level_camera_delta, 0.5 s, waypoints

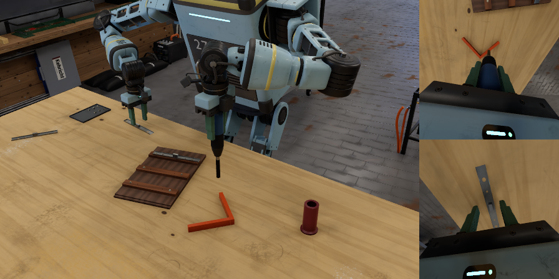R -304 800 1569, 0 100 0, -71 0 -71, 46. L 1 577 1046, 0 100 0, 63 0 77, 35. Base. Camera 836, -2 50 87, 100 3 0

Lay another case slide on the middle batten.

R495505502500500500467 L500499500500500500465
